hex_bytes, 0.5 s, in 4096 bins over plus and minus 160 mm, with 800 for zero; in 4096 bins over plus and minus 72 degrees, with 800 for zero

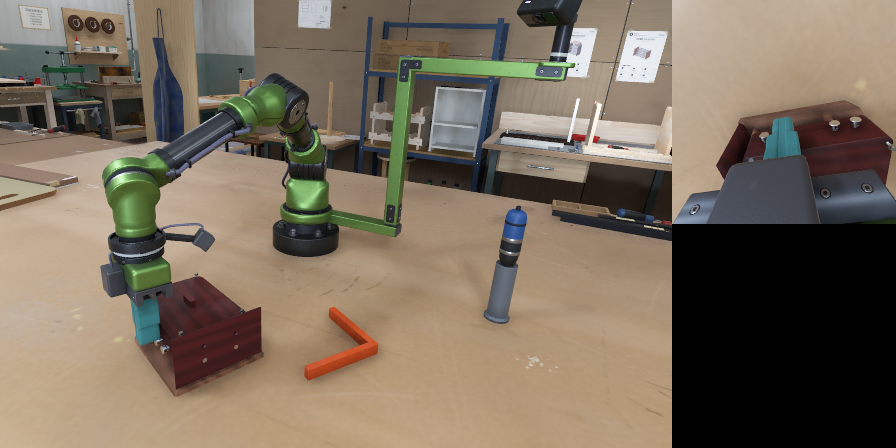R -252 382 544, 0 100 -1, -66 0 75, 0. Camera 450, 2 35 94, 100 -5 0

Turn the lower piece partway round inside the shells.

7F68227D3800800800FFF
